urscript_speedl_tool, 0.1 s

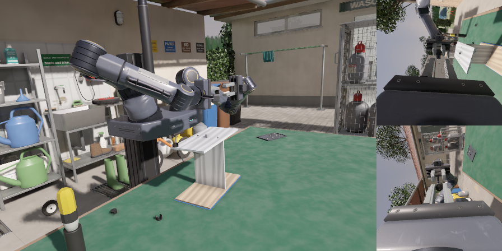R 106 101 1004, 60 4 80, -3 100 -2, 19. L 156 102 1063, -61 0 -79, 0 100 0, 27. Base. Camera 436, -2 23 97, 100 7 0

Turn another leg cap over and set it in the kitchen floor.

speedl(in_tool([0.003, 0.005, 0.093, 0.08, -0.01, -0.02]), a=5) # right
rq_move(255) # right
speedl(in_tool([0.000, 0.000, -0.003, 0.00, 0.00, 0.00]), a=5) # left
rq_move(193) # left
set_base([0.000, 0.000, 0.00])
